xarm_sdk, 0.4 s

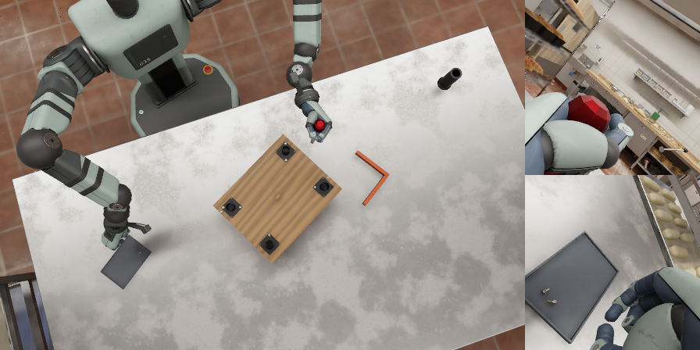R 491 -395 84, -3 10 -99, 32 -94 -10, 0, tips 15 31 91, 16 48 92, 5 36 62, -8 33 55. L 606 192 373, 56 -82 8, -82 -57 -8, 0, tips 30 -55 85, 16 -29 60, 4 -28 60, -8 -25 56. Base. Camera 739 -39 1418, -13 8 -99, 55 83 0
right.set_servo_cartesian([491.1, -394.7, 84.3, -174.0, -0.1, 18.8])
right.set_gripper_position(0)
right.move_thumb(14.6, 30.7, 90.5)
right.move_index(15.6, 48.5, 92.0)
right.move_middle(5.1, 36.3, 62.0)
right.move_ring(-7.9, 33.4, 55.5)
left.set_servo_cartesian([606.1, 192.3, 372.9, -41.9, -83.5, 166.6])
left.set_gripper_position(0)
left.move_thumb(30.4, -54.9, 85.3)
left.move_index(16.4, -29.0, 60.3)
left.move_middle(4.3, -27.9, 59.7)
left.move_ring(-7.5, -25.1, 55.7)
base.move(0.0, 0.0, 0.0)

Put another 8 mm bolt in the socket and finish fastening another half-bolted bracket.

right.set_servo_cartesian([491.2, -389.4, 86.7, -174.4, 0.0, 18.9])
right.move_thumb(14.7, 30.6, 90.5)
right.move_index(15.4, 47.7, 91.8)
right.move_middle(5.2, 36.4, 62.0)
right.move_ring(-8.0, 33.8, 54.7)
left.set_servo_cartesian([606.3, 199.2, 372.0, -40.9, -83.7, 165.6])
left.move_thumb(28.4, -58.4, 83.3)
left.move_index(17.8, -38.0, 46.3)
left.move_middle(3.8, -37.9, 48.7)
left.move_ring(-8.4, -34.9, 43.5)
base.move(-15.5, -40.9, 4.5)
